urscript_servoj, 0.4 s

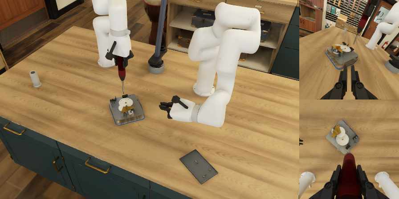R joints 31 -10 13 119 2 70 43, 363 -29 1038, 1 -1 -100, 1 -100 1, 36. L joints -37 22 17 137 60 84 -138, 403 222 878, -7 -98 -19, -94 0 34, 8. Camera 1240 533 1739, -67 -31 -68, -43 90 0
servoj([0.5469, -0.1786, 0.2245, 2.0831, 0.0287, 1.2294, 0.7520]) # right
rq_move(152) # right
servoj([-0.6438, 0.3825, 0.2969, 2.3971, 1.0544, 1.4624, -2.4013]) # left
rq_move(232) # left

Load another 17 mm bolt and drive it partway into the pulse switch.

servoj([0.5454, -0.1740, 0.2237, 2.0880, 0.0275, 1.2198, 0.7501]) # right
rq_move(197) # right
rq_move(228) # left
